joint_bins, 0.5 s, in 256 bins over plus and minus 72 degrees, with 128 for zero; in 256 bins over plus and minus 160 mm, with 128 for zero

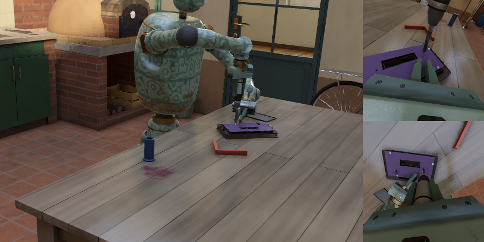R joints 116 31 -108 103 -106 93 -114, 484 -121 201, 0 0 -100, -41 -91 0, 31. L joints 50 26 -68 93 -101 36 -57, 474 -71 61, 14 -90 -40, -99 -15 0, 12. Torso joints 275. Base. Camera 1324 -1947 692, -50 81 -30, 84 54 5

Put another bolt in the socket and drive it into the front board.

127 128 128 128 128 127 129 49 128 128 128 128 128 128 128 27 128 128 128 128
